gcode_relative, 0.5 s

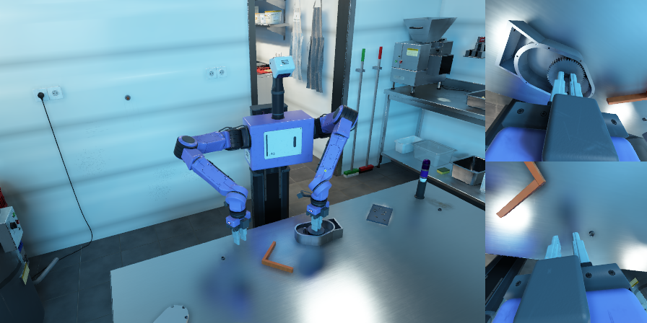R 502 -319 87, 0 0 -100, 50 -87 0, 26. L 494 25 69, -2 -2 -100, 45 -89 1, 11. Base. Camera 1581 -510 964, -88 18 -43, 22 97 -5

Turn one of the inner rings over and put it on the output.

T2 G91 G1 X0.3 Y0.4 Z-0.5 A-0.2 B-0.2 C-0.9 S0.1
